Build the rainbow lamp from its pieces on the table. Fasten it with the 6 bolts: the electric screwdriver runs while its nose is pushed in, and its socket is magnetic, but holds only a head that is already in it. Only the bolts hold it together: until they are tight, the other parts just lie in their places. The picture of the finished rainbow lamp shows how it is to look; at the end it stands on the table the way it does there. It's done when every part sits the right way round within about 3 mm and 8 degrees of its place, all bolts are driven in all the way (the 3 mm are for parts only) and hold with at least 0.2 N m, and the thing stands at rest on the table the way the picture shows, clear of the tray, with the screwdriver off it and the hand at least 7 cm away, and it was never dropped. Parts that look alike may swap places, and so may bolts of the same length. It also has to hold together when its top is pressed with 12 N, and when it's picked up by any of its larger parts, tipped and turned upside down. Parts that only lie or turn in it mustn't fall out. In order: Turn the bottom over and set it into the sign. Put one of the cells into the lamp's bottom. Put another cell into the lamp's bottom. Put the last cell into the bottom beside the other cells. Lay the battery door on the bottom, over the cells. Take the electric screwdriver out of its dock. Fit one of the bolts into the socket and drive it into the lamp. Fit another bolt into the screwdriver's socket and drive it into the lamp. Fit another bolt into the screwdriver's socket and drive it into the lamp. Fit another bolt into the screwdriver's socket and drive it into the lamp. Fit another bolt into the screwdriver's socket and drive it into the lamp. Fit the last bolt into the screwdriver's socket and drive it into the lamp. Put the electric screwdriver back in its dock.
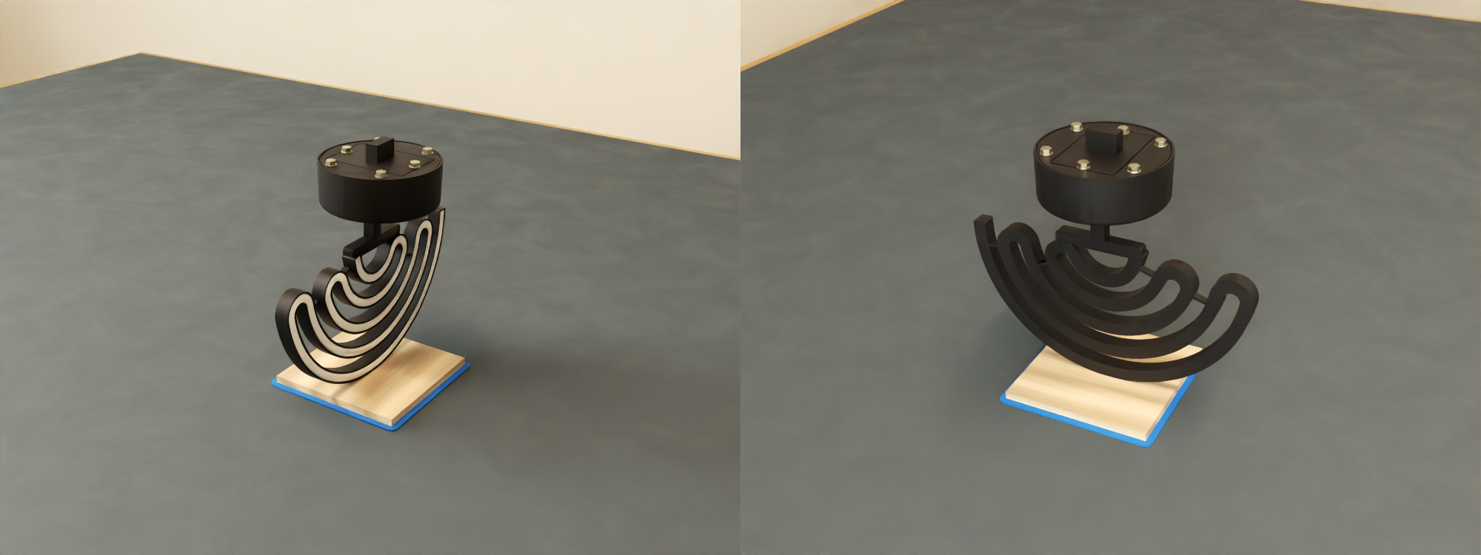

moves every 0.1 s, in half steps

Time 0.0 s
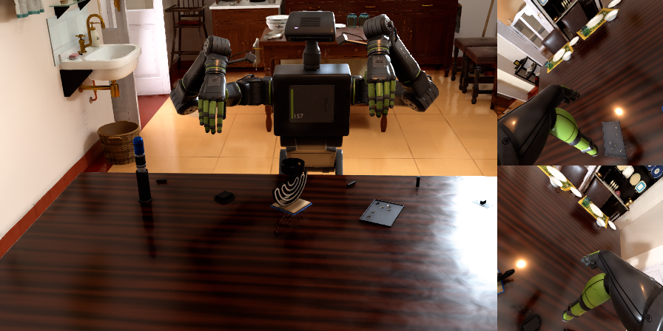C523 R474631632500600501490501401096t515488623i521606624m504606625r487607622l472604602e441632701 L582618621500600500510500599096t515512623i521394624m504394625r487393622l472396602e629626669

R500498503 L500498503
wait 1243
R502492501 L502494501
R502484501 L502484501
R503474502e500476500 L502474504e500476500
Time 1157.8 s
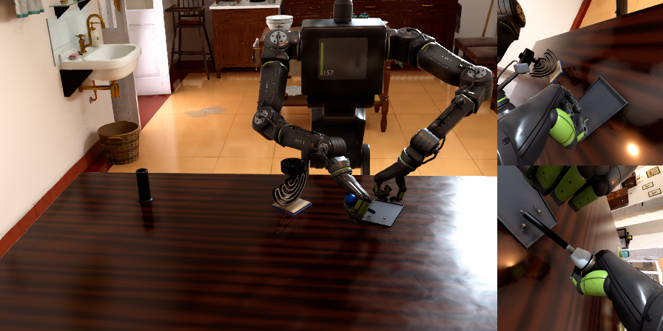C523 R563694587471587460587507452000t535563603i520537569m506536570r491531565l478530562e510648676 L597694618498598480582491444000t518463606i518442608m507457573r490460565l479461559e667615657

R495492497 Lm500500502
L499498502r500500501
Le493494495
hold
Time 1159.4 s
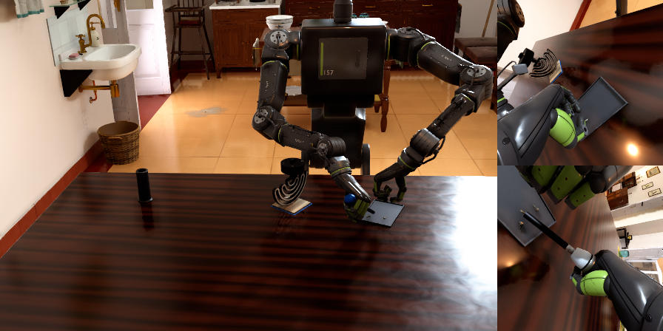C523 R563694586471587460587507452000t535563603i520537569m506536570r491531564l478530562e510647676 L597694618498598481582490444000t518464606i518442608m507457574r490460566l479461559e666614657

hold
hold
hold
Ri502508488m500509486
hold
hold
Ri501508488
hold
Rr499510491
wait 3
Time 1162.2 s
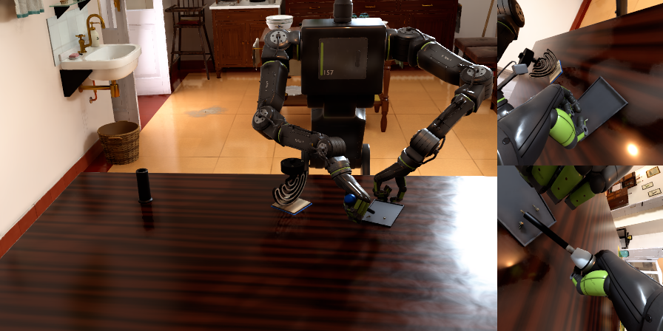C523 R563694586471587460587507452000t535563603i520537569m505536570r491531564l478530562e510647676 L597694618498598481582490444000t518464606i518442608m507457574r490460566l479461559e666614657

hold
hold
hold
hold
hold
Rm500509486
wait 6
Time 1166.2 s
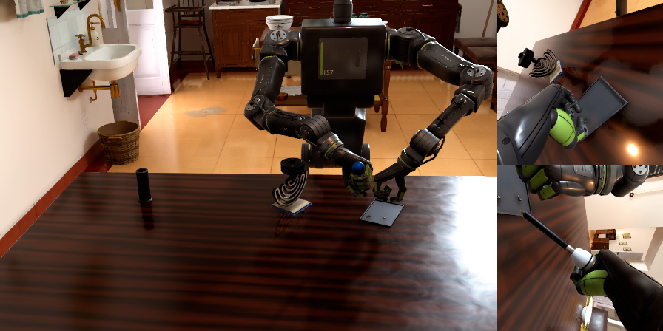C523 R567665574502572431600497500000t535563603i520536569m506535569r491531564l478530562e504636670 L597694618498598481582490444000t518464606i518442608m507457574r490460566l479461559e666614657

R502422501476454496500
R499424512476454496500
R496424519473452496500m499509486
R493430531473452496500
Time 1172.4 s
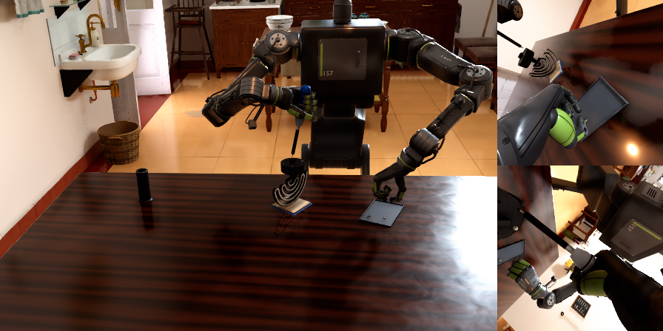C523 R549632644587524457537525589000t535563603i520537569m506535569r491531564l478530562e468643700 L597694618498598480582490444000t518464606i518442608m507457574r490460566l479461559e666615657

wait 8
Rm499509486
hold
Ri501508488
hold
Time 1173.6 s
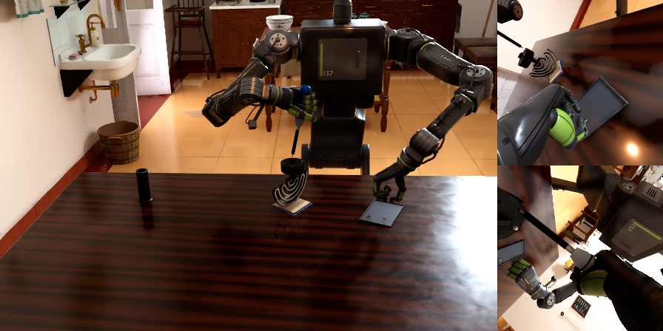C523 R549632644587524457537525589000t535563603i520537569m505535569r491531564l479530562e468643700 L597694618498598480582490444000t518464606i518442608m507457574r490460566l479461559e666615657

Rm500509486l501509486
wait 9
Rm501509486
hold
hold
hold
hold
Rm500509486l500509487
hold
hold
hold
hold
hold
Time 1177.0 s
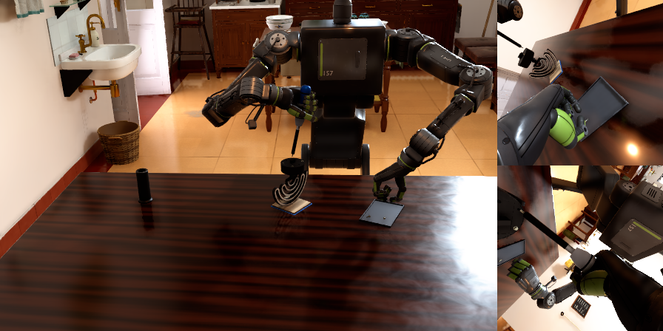C523 R549632644587524457537525589000t535563603i520537569m505535570r491531564l478530562e468643700 L597694618498598480582490444000t518464606i518442608m507457574r490460566l479461559e666615657

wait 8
Rm501509486
hold
hold
hold
hold
hold
Rm500509486
hold
hold
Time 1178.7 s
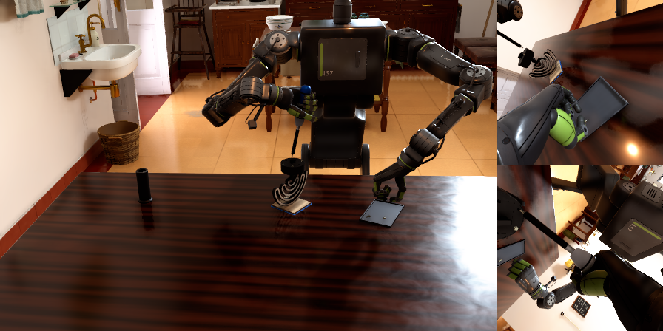C523 R549632644587524457537525589000t535563603i520537569m506535570r491531564l478530562e468643700 L597694618498598480582490444000t518464606i518442608m507457574r490460566l479461559e666615657

hold
hold
hold
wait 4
R502502501
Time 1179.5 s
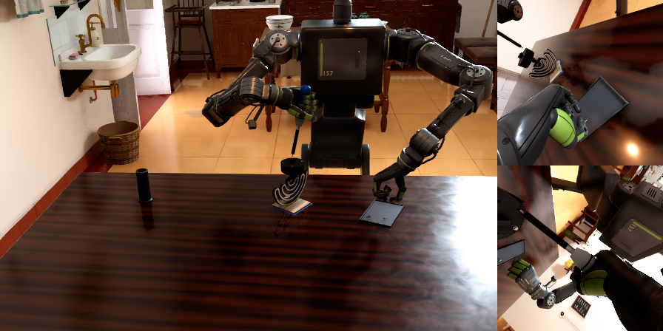C523 R549632644587524457537525589000t535563603i520537569m506535569r491531564l478530562e468643700 L597694618498598480582490444000t518464606i518442608m507457574r490460566l479461559e666615657

R502506501
R503506502m499509486
R503502502
R505502503
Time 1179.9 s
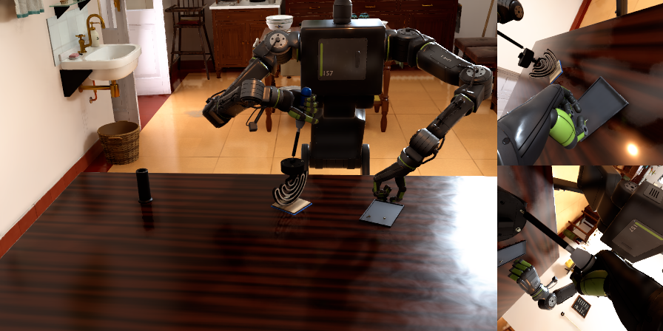C523 R549633644587524457537525589000t535563603i520537569m505535570r491531564l478530562e468644701 L597694618498598480582490444000t518464606i518442608m507457574r490460566l479461559e666615657

R504502505l500509486
R498500503501500498500m500509486
R493496500502500494500
R487494498505500489500
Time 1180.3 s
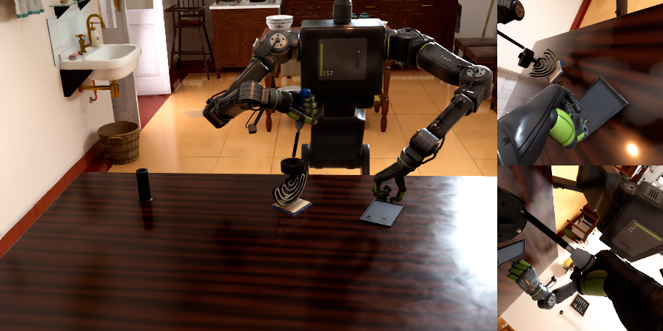C523 R548634644588522458538523590000t535563603i520536569m505535569r491531564l478530562e468645701 L597694618498598480582490444000t518464606i518442608m507457574r490460566l479461559e666615657

R482492497505500486500
R478490497504502483500
R480488498504502483500
R482490497505500486500
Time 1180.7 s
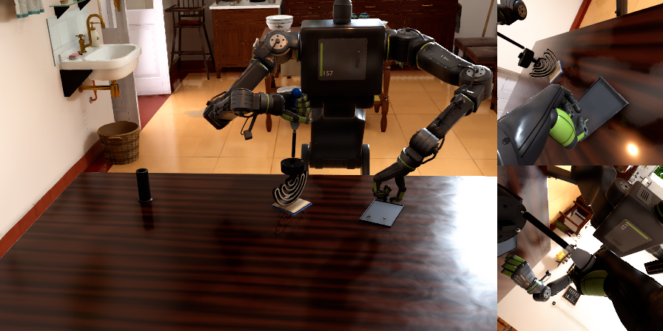C523 R543632643590512457541515590000t535563603i520536569m505535569r491531564l478530562e468647704 L597694618498598480582490444000t518464606i518442608m507457574r490460566l479461559e666615657

R487492498504500491500
R493494500503500495500
R500496503501500498500m501509486
hold
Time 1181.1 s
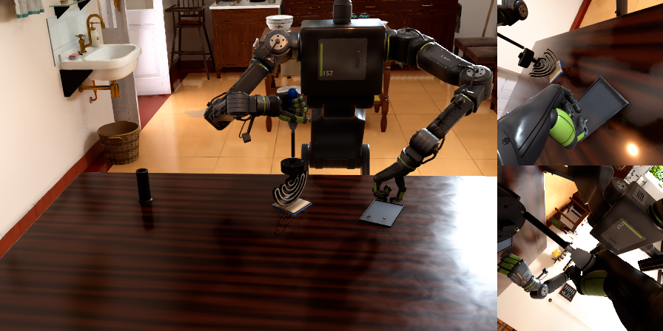C523 R542631642590509458541512590000t535563603i520536569m506535569r491531564l478530562e469648705 L597694618498598481582490444000t518464606i518442608m507457574r490460566l479461559e666615657

hold
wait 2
Rm500509486
hold
hold
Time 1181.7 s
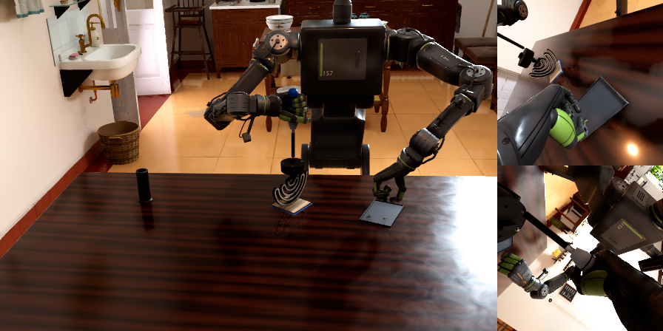C523 R542631642590509458541513590000t535563603i520536569m506535569r491531564l478530562e469648705 L597694618498598480582490444000t518464606i518442608m507457574r490460566l479461559e666615657

Rr500511491
hold
hold
hold
Rr499510491
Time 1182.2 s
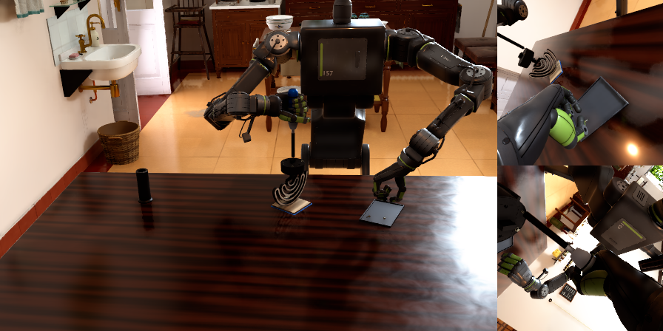C523 R542631642590509458541513590000t535563603i520536569m506535569r492531565l478530562e469648705 L597694618498598480582490444000t518464606i518442608m507457574r490460566l479461559e666615657

hold
Rr498510491
hold
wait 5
Rm499509486
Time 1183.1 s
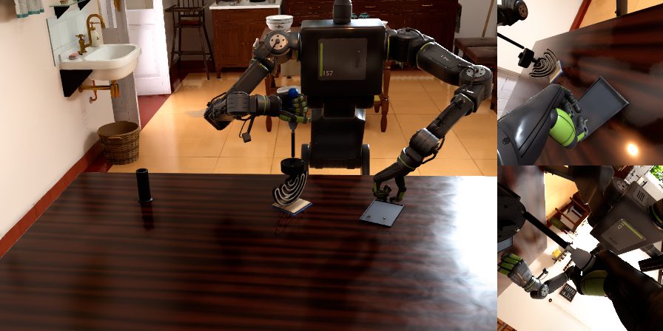C523 R542631642590509458541513590000t535563603i520536569m506535569r491531565l478530562e469648705 L597694618498598480582490444000t518464606i518442608m507457574r490460566l479461559e666615657

hold
hold
Rm500509486
hold
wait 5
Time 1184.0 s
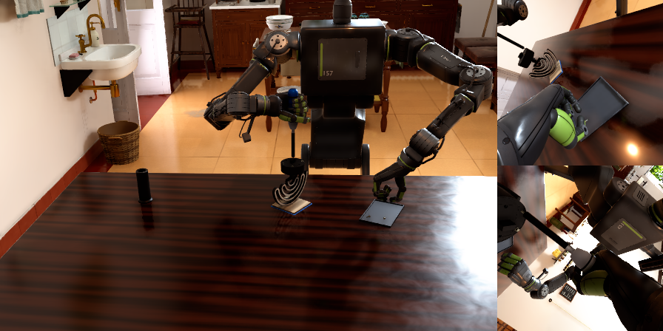C523 R542631642590509458541513590000t535563603i520536569m505535569r491531565l478530562e469648705 L597694618498598480582490444000t518464606i518442608m507457574r490460566l479461559e666615657

hold
hold
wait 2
Rl501509486
Rm501509486
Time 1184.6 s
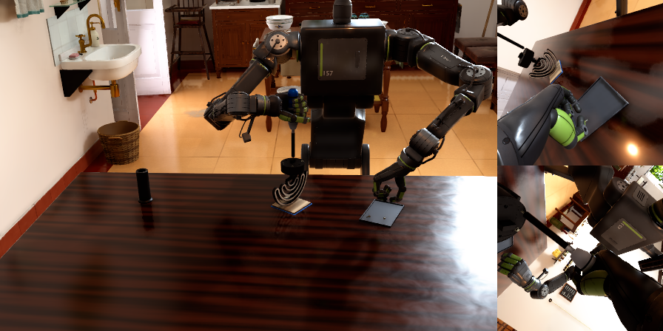C523 R542631642590509458541512590000t535563603i520536569m505535569r491531565l478530562e469648705 L597694618498598480582490444000t518464606i518442608m507457574r490460566l479461559e666615657

hold
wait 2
Rm500509486
hold
Rr499510490
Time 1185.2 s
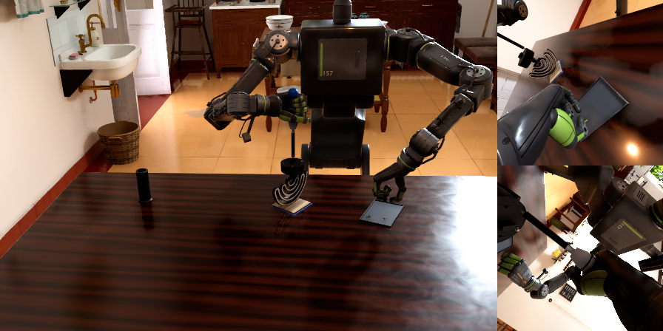C523 R542631642590509458541513590000t535563603i520536569m506535569r491531564l479530562e469648705 L597694618498598480582490444000t518464606i518442608m507457574r490460566l479461559e666615657

Rl500509486
hold
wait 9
Rr499510491
hold
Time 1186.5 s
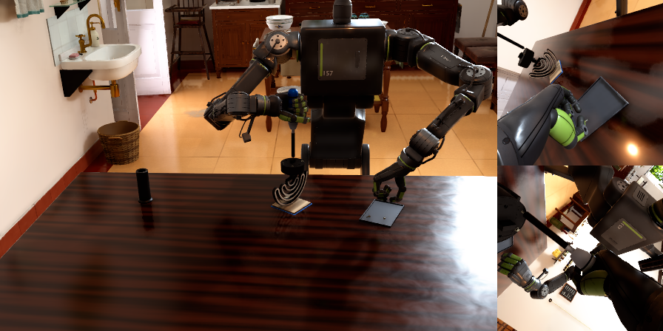C523 R542631642590509458541513590000t535563603i520536569m506535569r491531564l478530562e469648705 L597694618498598480582490444000t518464606i518442608m507457574r490460566l479461559e666615657

hold
hold
Rm499509486
hold
hold
Ri501508489m500509486
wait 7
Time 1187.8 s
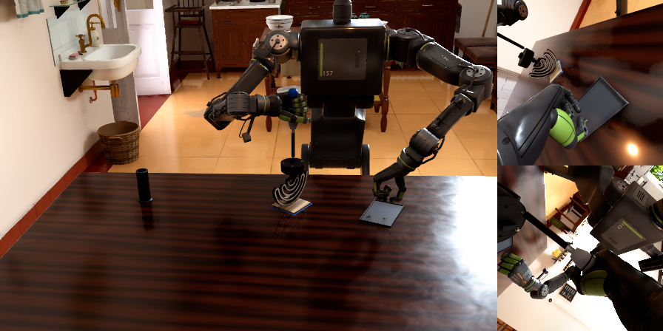C523 R542631642590509458541513590000t535563603i520536569m505535569r491531564l478530562e469648705 L597694618498598480582490444000t518464606i518442608m507457574r490460566l479461559e666615657

hold
hold
hold
hold
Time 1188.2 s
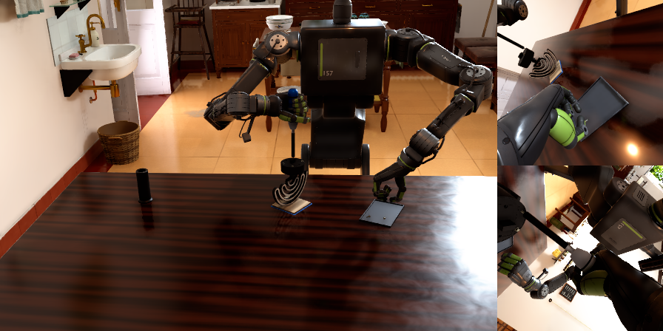C523 R542631642590509458541513590000t535563603i520536569m505535569r491531564l478530562e469648705 L597694618498598480582490444000t518464606i518442608m507457574r490460566l479461559e666615657

hold
Rm501509486r499511491
hold
hold
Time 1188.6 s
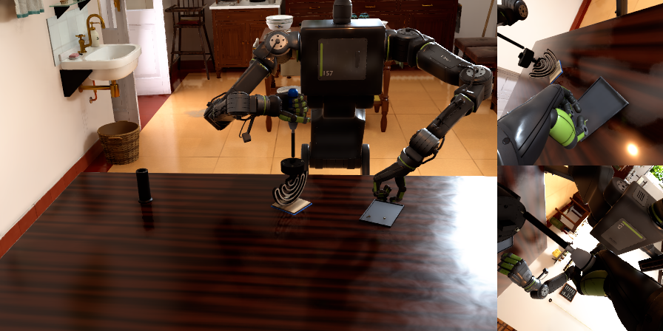C523 R542631642590509458541513590000t535563603i520537569m506535569r491531565l478530562e469648705 L597694618498598480582490444000t518464606i518442608m507457574r490460566l479461559e666615657

Rm500509486
hold
hold
hold
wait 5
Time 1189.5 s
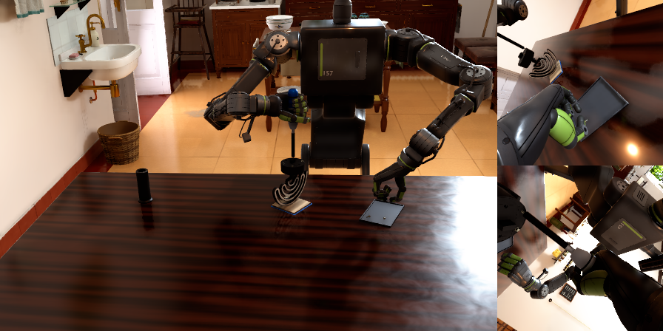C523 R542631642590509458541513590000t535563603i520537569m506535569r491531565l478530562e469648705 L597694618498598480582490444000t518464606i518442608m507457574r490460566l479461559e666615657

hold
Rr498510491
hold
hold
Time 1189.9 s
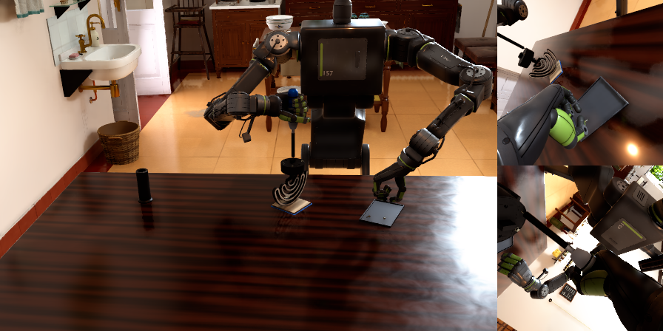C523 R542631642590509458541512590000t535563603i520537569m506535569r491531565l478530562e469648705 L597694618498598480582490444000t518464606i518442608m507457574r490460566l479461559e666615657

hold
hold
hold
hold
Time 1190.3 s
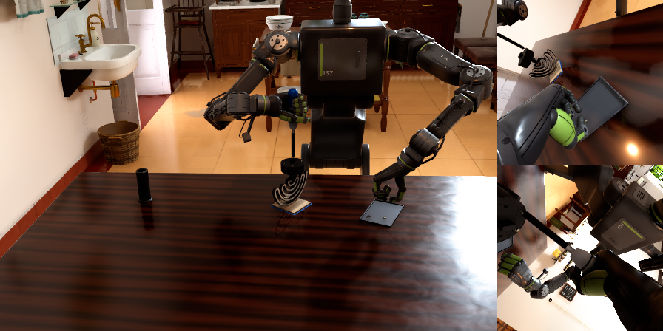C523 R542631642590509458541512590000t535563603i520536569m506535569r491531565l478530562e469648705 L597694618498598480582490444000t518464606i518442608m507457574r490460566l479461559e666615657

Rr499510491
hold
hold
hold
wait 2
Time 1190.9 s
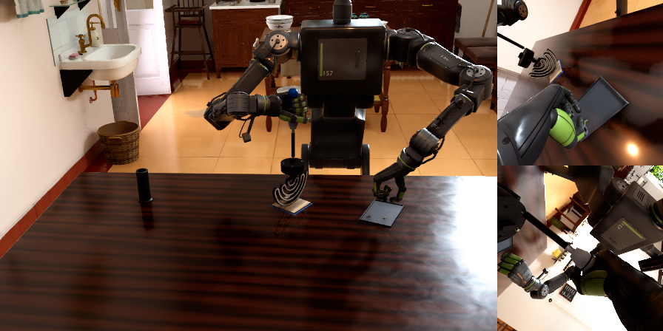C523 R542631642590509458541512590000t535563603i520537569m506535569r491531565l478530562e469648705 L597694618498598480582490444000t518464606i518442608m507457574r490460566l479461559e666615657

hold
hold
Rm499509486
hold
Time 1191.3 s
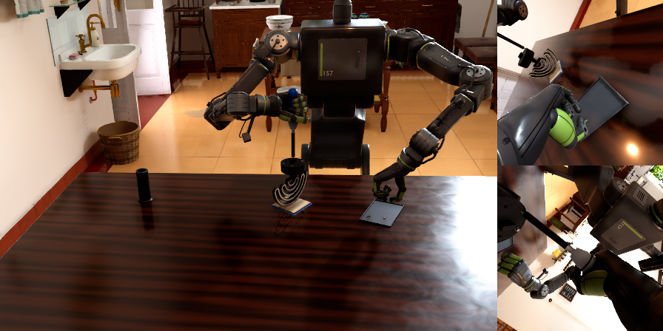C523 R542631642590509458541512590000t535563603i520537569m505535569r491531565l478530562e469648705 L597694618498598480582490444000t518464606i518442608m507457574r490460566l479461559e666615657

hold
Rm500509486
hold
R500500503
R502502501
R502504501r499510490
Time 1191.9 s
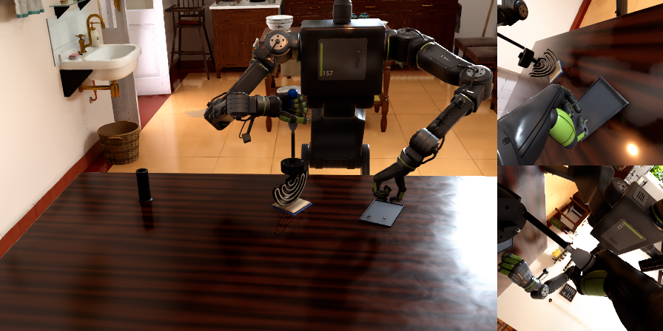C523 R542632642590509458541512590000t535563603i520537569m505535569r491531565l478530562e469648705 L597694618498598480582490444000t518464606i518442608m507457574r490460566l479461559e666615657

R503506502
R503508502
R503508502
hold
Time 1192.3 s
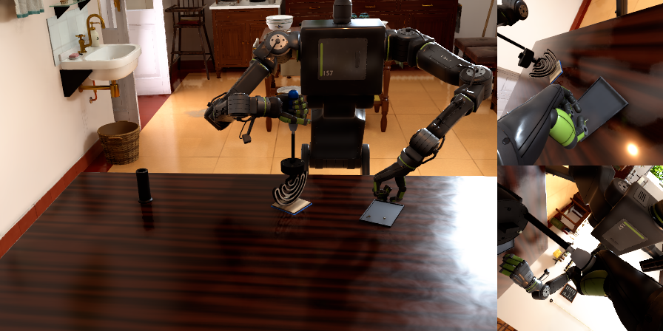C523 R542632642590510458541513590000t535563603i520536569m505535569r491531564l478530562e469648705 L597694618498598480582490444000t518464606i518442608m507457574r490460566l479461559e666615657

R502504501
R502504501
R503504502
Rm501509486
